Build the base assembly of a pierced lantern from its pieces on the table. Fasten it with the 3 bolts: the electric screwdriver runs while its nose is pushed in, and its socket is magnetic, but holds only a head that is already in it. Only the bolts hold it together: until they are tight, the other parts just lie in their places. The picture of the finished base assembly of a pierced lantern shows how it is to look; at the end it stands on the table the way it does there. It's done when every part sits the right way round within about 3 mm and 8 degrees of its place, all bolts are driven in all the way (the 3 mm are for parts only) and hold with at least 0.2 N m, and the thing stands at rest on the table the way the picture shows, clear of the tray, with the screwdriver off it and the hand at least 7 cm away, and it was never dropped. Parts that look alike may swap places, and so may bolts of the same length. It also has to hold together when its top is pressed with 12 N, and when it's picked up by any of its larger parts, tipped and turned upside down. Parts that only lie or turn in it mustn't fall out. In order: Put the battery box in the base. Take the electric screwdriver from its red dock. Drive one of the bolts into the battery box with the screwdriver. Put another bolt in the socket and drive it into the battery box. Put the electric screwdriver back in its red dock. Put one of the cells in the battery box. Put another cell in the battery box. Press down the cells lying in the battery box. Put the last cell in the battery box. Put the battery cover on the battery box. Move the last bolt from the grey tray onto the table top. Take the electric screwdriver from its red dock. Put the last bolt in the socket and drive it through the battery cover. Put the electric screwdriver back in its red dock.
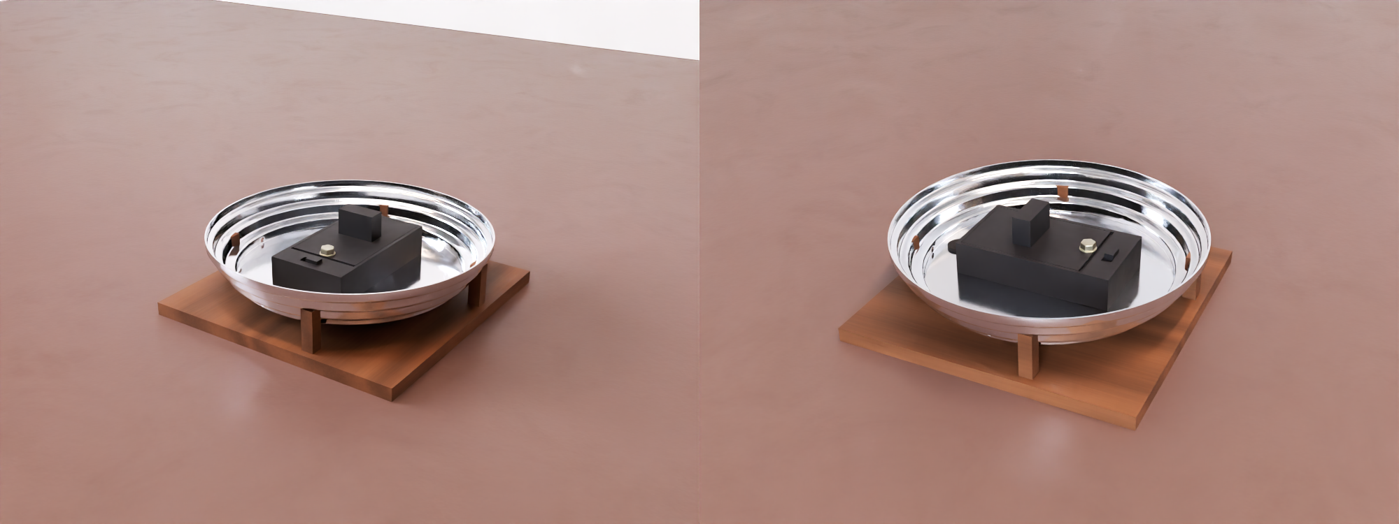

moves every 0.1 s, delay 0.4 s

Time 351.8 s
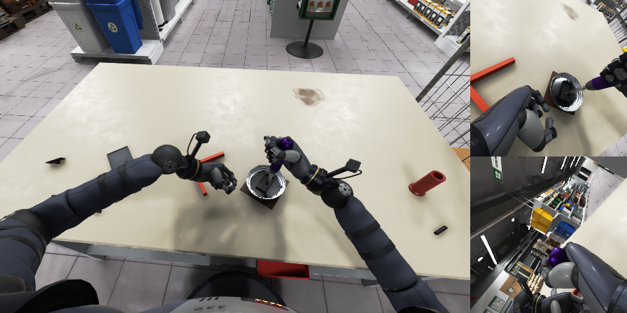C553 R516597328402480499500494600000t535560605i520536572m506535571r491532564l478531561e596624233 L501634318572550451483445418003t518466606i518439608m506457574r490459566l478461560e394604278

Re510492508
hold
R500499500500500499500
Rt499511494
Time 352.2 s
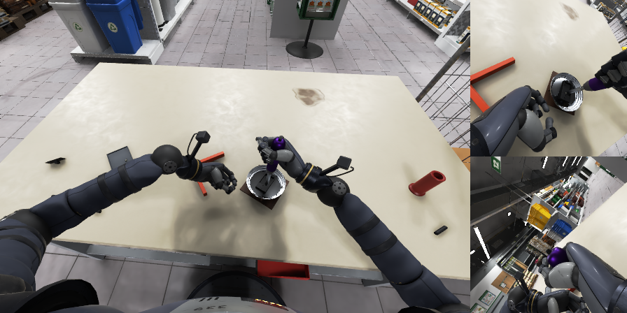C553 R511598327401489499499493600000t535560604i520535572m506535571r491532564l478531561e601621238 L501634318572550451483445418003t518466606i518439608m506457574r490459566l478461560e394604278

Rr499511488
hold
Rm500507481
hold
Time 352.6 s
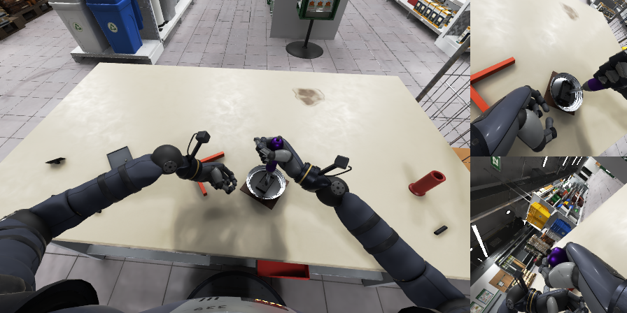C553 R511599327400490499499494600000t534560605i519536572m505535571r491532564l478531561e604619240 L501634318572550451483445418003t518466606i518439608m506457574r490459566l478461560e394604278

hold
hold
hold
Ri501509482
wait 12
Rt499512493m501507481
hold
hold
hold
hold
Ri502509481
hold
hold
Rt499514491
hold
Rt499512492
hold
hold
hold
hold
hold
hold
Rt500511494
Rr500511489
hold
hold
hold
hold
Rt499512493
hold
hold
hold
Rr499511488
hold
hold
hold
Rl499511489
hold
Rt498512492
hold
hold
hold
Rm500507481
Rr499511489
Ri501509482
Rt499511493
hold
Rt500511494
hold
hold
hold
hold
hold
hold
hold
hold
hold
hold
Rm501507481
Rt500512492i502509481
Rr499511488
hold
hold
hold
hold
hold
Rt499511493
hold
Rt499511494
hold
hold
hold
R500500499
hold
R500500499t498512493
hold
R500501499
R501501500
hold
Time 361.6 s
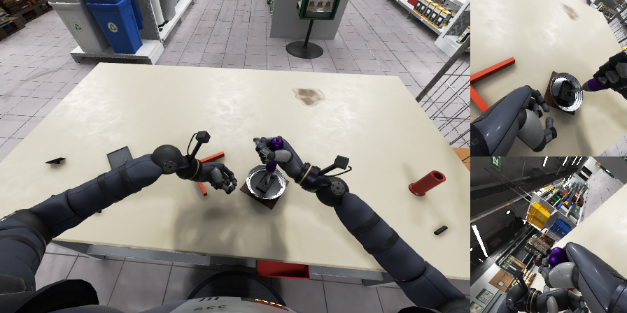C553 R511599327400490499499494600000t535560605i520535572m506535571r491532564l478531561e604619239 L501634318572550451483445418003t518466606i518439608m506457574r490459566l478461560e394604278

Rt499512493
R500500499
hold
hold
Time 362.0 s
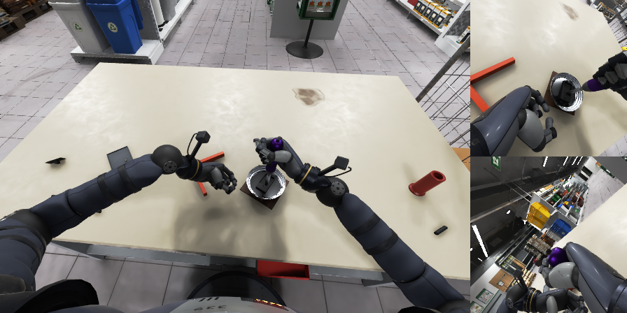C553 R511599327400490499499493600000t534560605i520536572m506535571r491532564l478531561e603619239 L501634318572550451483445418003t518466606i518439608m506457574r490459566l478461560e394604278

Rt500512492r499511489
hold
hold
Ri501509482
hold
hold
hold
Rm500507481
hold
hold
hold
hold
Ri502509482
hold
hold
Rt499511494
hold
hold
hold
Rt499512493
hold
Rm501507481
hold
hold
hold
hold
Rt499512492
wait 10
Rt499511494
hold
hold
hold
Ri501509481
Rr500511488
hold
hold
hold
hold
Rr499511488
Rt500512493
hold
hold
Rt499512492
hold
Ri502509482
Rm500507481
hold
hold
hold
Rl500511489
hold
Rr499511489
hold
hold
hold
Rt499511494
hold
hold
Rl499511489
hold
Rt499512493
Rm501507481
hold
hold
hold
hold
hold
Rt499512492
hold
hold
hold
R500501500
R500503500i501509481
R500505500
R501507500
R501507500
hold
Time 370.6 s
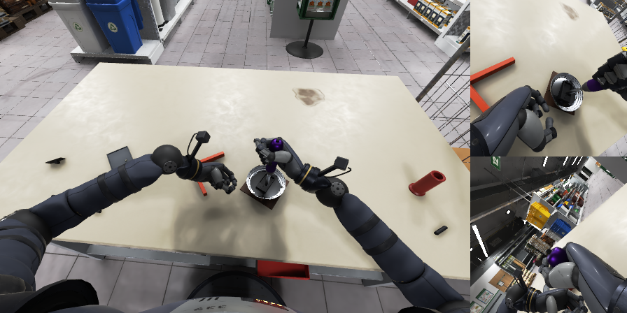C553 R511600327400490499499493600000t535561604i520536572m506535571r491532564l478531561e603620238 L501634318572550451483445418003t518466606i518439608m506457574r490459566l478461560e394604278

Rt499511494
R501505500
Rr499511488
R501505501
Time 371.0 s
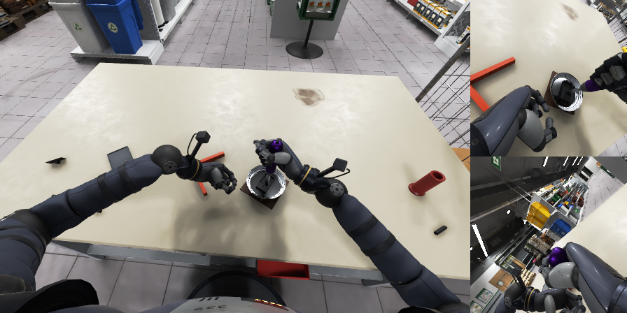C553 R511601327400491499499493600000t535561604i519536572m506535571r491532564l478531561e602620238 L501634318572550451483445418003t518466606i518439608m506457574r490459566l478461560e394604278

R501505501l499511489
Ri502509481
hold
R501505501
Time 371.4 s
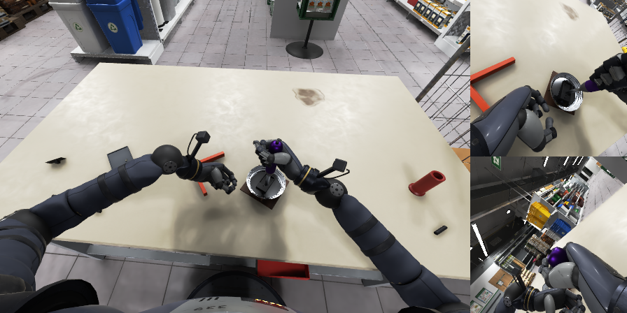C553 R511601327400491499499493600000t535560605i520536572m506535571r491532564l478531561e602621238 L501634318572550451483445418003t518466606i518439608m506457574r490459566l478461560e394604278

Rm500507481
hold
R502505501 L500500501
hold
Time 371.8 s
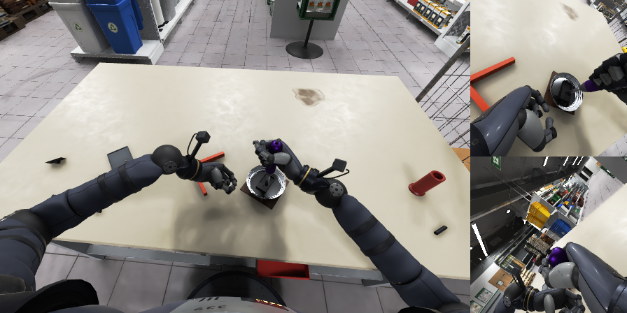C553 R511601327400491499499493600000t535560605i520536572m506535571r491532564l478531561e602620238 L501634318572550451483445418003t518466606i518439608m506457574r490459566l478461560e394604278

R501505500
Rt500512493
hold
R501505501
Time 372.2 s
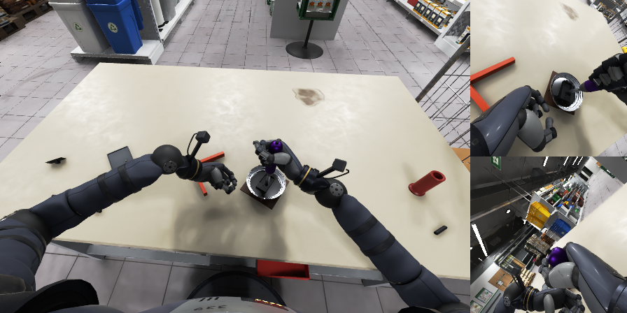C553 R511601327400491499499493600000t535560605i520536572m505535571r491532564l478531561e602621238 L501634318572550451483445418003t518466606i518439608m506457574r490459566l478461560e394604278

R501506501t499512492
hold
hold
hold
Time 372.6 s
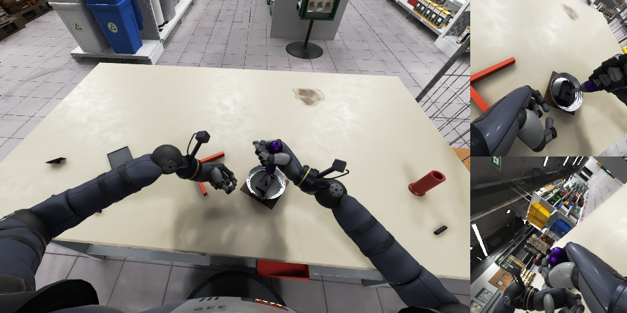C553 R511602327400491499499493600000t535560605i520535572m505535571r491532564l478531561e601621238 L501634318572550451483445418003t518466606i518439608m506457574r490459566l478461560e394604278

hold
Rt498512493
hold
Ri501509482
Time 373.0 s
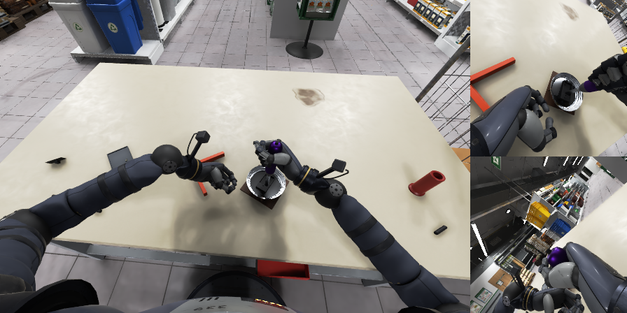C553 R511602327400491499499493600000t535561604i520535572m505535571r491532564l478531561e602621238 L501634318572550451483445418003t518466606i518439608m506457574r490459566l478461560e394604278

hold
hold
R501506500
hold
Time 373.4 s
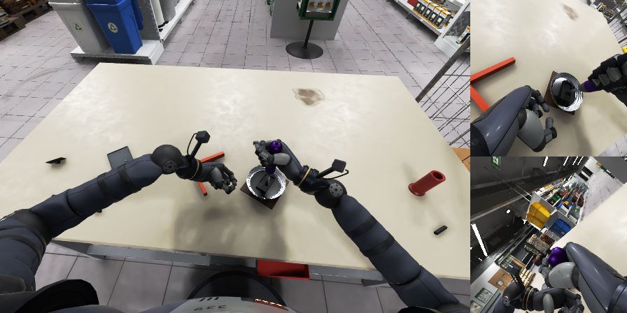C553 R511602327400491499499493600000t535561605i520535572m505535571r491532564l478531561e601621238 L501634318572550451483445418003t518466606i518439608m506457574r490459566l478461560e394604278

Rt499511493
hold
hold
Rt499511494
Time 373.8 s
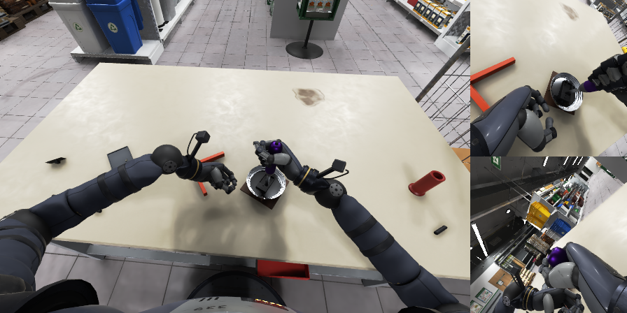C553 R511602327400491498499493600000t534561605i520536572m505535571r491532564l478531561e601621238 L501634318572550451483445418003t518466606i518439608m506457574r490459566l478461560e394604278

R502505501l499511488
hold
hold
hold
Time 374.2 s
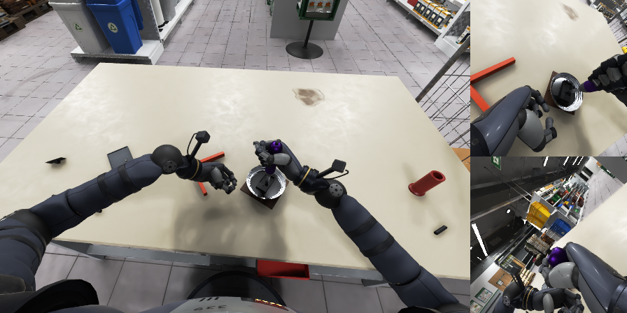C553 R511602327400491498499493600000t534561604i520536572m505535571r491532564l478531561e601621238 L501634318572550451483445418003t518466606i518439608m506457574r490459566l478461560e394604278

R501506500
hold
hold
Re448529476
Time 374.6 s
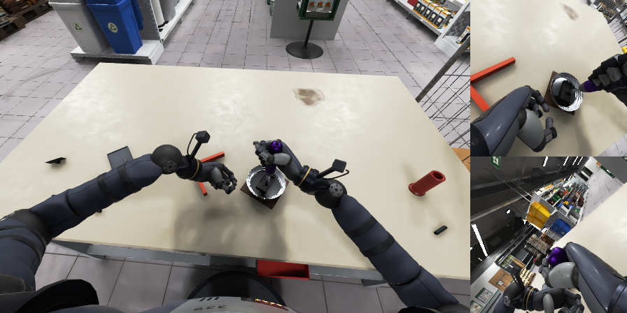C553 R511602327400491499499493600000t534560605i520536572m505535571r491532564l478531561e601621238 L501634318572550451483445418003t518466606i518439608m506457574r490459566l478461560e394604278

hold
hold
Rt500512493
hold
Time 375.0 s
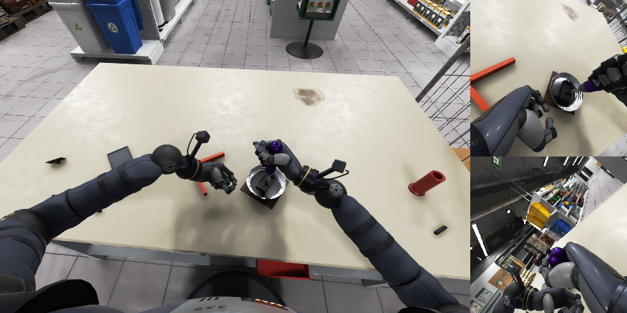C553 R511602327400491498498492600000t534560605i520536572m505535571r491532564l478531561e601621238 L501634318572550451483445418003t518466606i518439608m506457574r490459566l478461560e394604278

Rr498511489
hold
hold
Rt499512492r499511489
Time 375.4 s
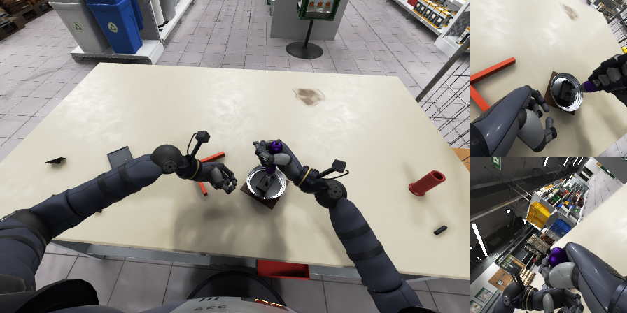C553 R511602327400491499499493600000t535560605i520536572m505535571r491532564l478531561e589628232 L501634318572550451483445418003t518466606i518439608m506457574r490459566l478461560e394604278

hold
hold
hold
hold
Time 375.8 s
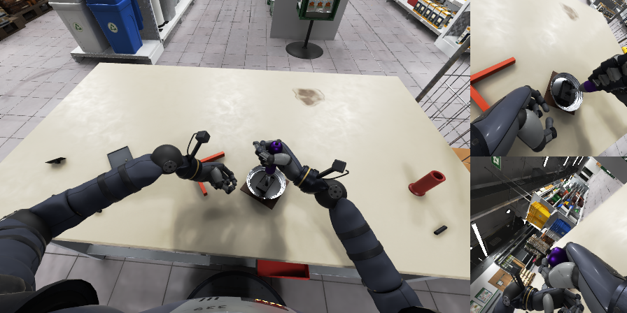C553 R511602327400491499499493600000t535560605i520535572m505535571r490532564l478531561e589628232 L501634318572550451483445418003t518466606i518439608m506457574r490459566l478461560e394604278

Rt498512493l499511489
hold
hold
hold
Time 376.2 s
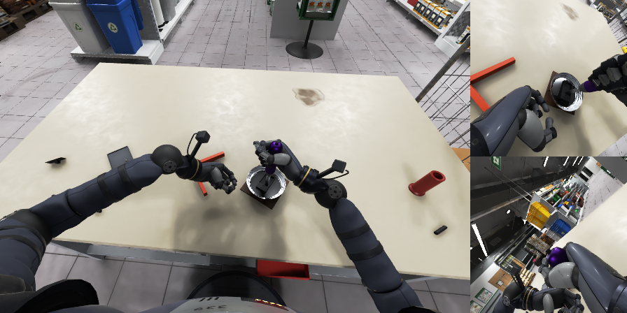C553 R511602327400491499499493600000t535561604i520535572m505535571r491532564l478531561e589628232 L501634318572550451483445418003t518466606i518439608m506457574r490459566l478461560e394604278

hold
hold
hold
Rr500511489
Rt499511493
hold
Rr499511489
hold
hold
hold
hold
Rt500511494
Ri502509481
hold
Rm501507482
hold
hold
hold
Rt498512493
hold
hold
hold
hold
hold
Rm500507481
hold
hold
Ri501509482
Rr498511488
hold
hold
Rt499512492
hold
hold
Rr499511489
hold
hold
hold
hold
Rt499512494
hold
Rl500511488
hold
Rr500511489
hold
Rt499513492
hold
hold
Rl499511489
Rt499513491
hold
Rr499511489
hold
hold
hold
Rt499512493
hold
Rr498511488
hold
hold
hold
hold
Rm500507482
hold
Rr499511489
hold
hold
hold
Rl499511489
hold
hold
hold
hold
Rr500511489
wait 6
Rt499512493
Rr499511488
hold
hold
hold
hold
Rt498512493i502509481
Rm501507481
hold
Rr498511489l498511488
Rt499512493
hold
Rl499511488
hold
hold
hold
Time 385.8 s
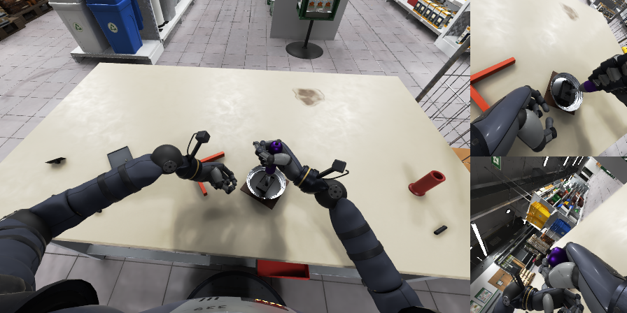C553 R511602327400491499499493600000t535560605i520535572m505535571r491532564l478531561e589628232 L501634318572550451483445418003t518466606i518439608m506457574r490459566l478461560e394604278

Rm500507481r499511489
hold
Rl500511488
hold
hold
Rt499512492
Ri501509482
Rl499511489
Rt499512493
Rr500511489
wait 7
Rr499511489
hold
hold
hold
hold
hold
hold
Rr498511488
hold
hold
hold
hold
hold
Rr499511489
hold
hold
hold
hold
Rm500507482
hold
hold
hold
hold
Rr500511489
hold
hold
hold
hold
Rr499511489
hold
hold
hold
R501505501 L499499501500500501500
L495495501500499502500
R502504501i502509481 L488491503500496503500t500499500i500501500
R502503501499500501500 L479487505500493505500t500497499i500503499m500500498r500500498l501500498
R504502502499500502500 L469486507500490507500t500496499m500500497r500500497l501500497
R506501502499500503500 L460487509501487510500i500503499m500500497
R509501502499500505500m501507481 L453491509501485512500t500502501i500499501m500500502r500500502l500500501
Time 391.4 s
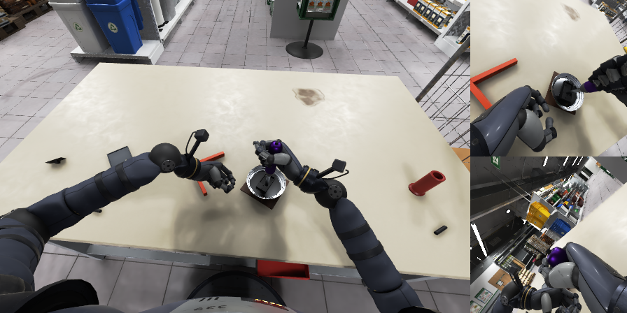C553 R511602327400491499499493600000t535560605i520535572m505535571r491532564l478531561e589628232 L499632319572552453487445418003t518466606i518439608m506457574r490459566l478461560e392602278

R512501503498500507500 L451495509502484513500m500500502r500500502
R513501503497500508500 L452499509502483513500
R515500503497500508500 L452501510501483513500m500500501r500500501l500500501
R515501503497500509500r498511489 L452501511501483513500
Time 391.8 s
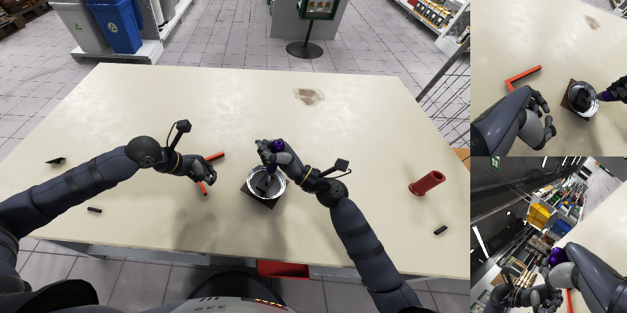C553 R513601328401488499499494600000t535560605i520535572m505535571r491532564l478531561e588628232 L484627322571561465506445417000t518463605i518442607m507457571r490459563l479461557e385596275

R515502504497501509500 L452502511501483514500
R515502504497500509500l499511489 L451502510502483514500
R515503504497500509500 L448504510502483513500
R515503504497500509500i501509482 L447506509501483513500
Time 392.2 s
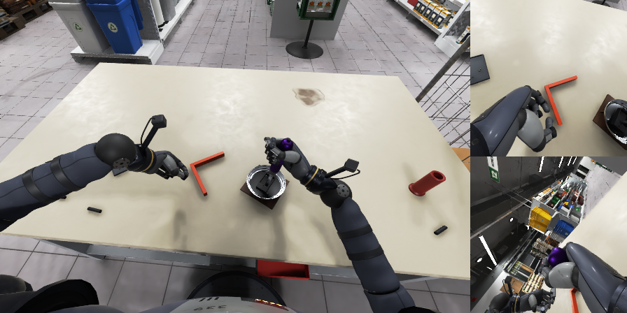C553 R519599329403474499500497600000t535560605i520535572m506535571r491532564l478531561e584630229 L460627328563576487541453422002t518466606i518440608m507457574r490459566l479461559e374584267

R515504504497500508500r499511489 L449509510501483513500
R514505504497500508500 L452511510501483514500e497493497
R514505504497500509500 L454513510501483514500
R514505503497500508500m500507482 L455515510502483513500
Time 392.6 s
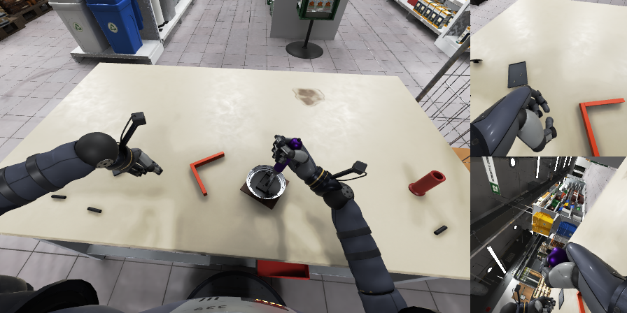C553 R525598331407463500500500600000t535560605i520535572m506535571r490532564l478531561e580631229 L440629332550586502565464434002t518466606i518440608m507457574r490459566l478461560e370579263

R511504503498500506500 L458518509502483513500
R508504502498500505500 L462519509501485512500
R505503501498500503500 L468520508501487510500
R503502501499500502500 L475519506501490508500
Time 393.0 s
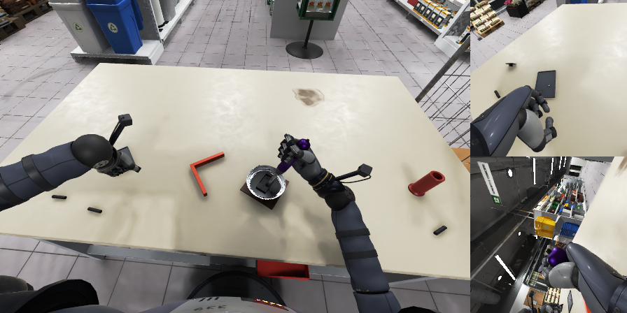C553 R531599332413451502500504600000t535560605i520535572m506535571r491532564l478531561e576632228 L418635337530594515586480453002t518466606i518440608m507457574r490459566l478461560e369576261

L483515504501494506500
R500500500r500511489 L490509502501497503500
R500498500 L496504500
R501495500
